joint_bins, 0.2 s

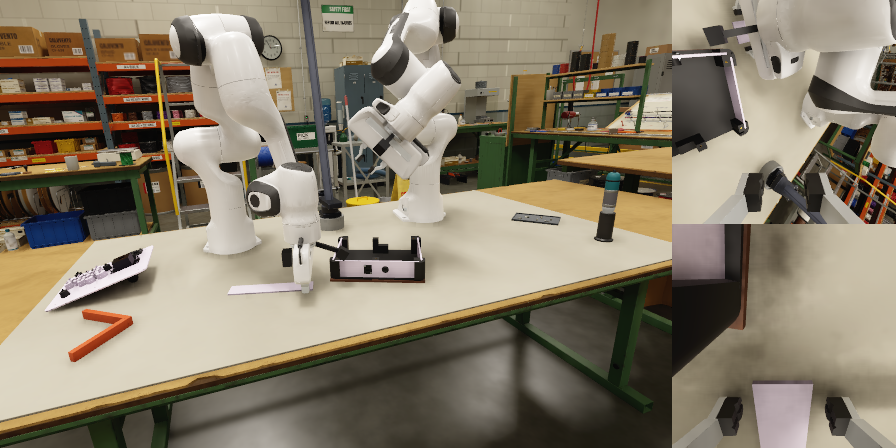R joints 4 23 12 148 -28 10 -31, 450 -207 778, 0 0 -100, 96 -29 0, 62. L joints -8 -2 43 133 57 60 -30, 408 -20 1045, -35 -61 -71, -36 -61 71, 30. Camera 1278 -384 1172, -91 29 -29, 32 95 -5

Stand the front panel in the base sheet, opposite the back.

129 129 127 128 128 128 128 185 128 128 128 128 128 128 128 96
